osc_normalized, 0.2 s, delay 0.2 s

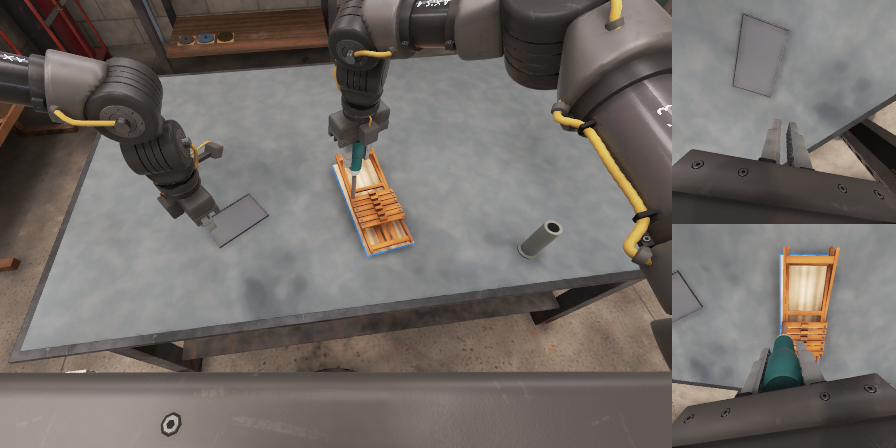R 605 -44 192, 2 0 -100, 50 -87 1, 34. L 461 263 153, 0 -1 -100, -70 -71 0, 9. Base. Head 0 58. Camera 119 1 695, 53 0 -85, 0 -100 0

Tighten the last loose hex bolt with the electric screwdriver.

[-0.024, -0.008, 0.001, 0.000, 0.000, 0.000, 1.00, 0.000, 0.000, 0.000, 0.000, 0.000, 0.000, 0.82, 0.000, 0.000, 0.000, 0.000, 0.000]
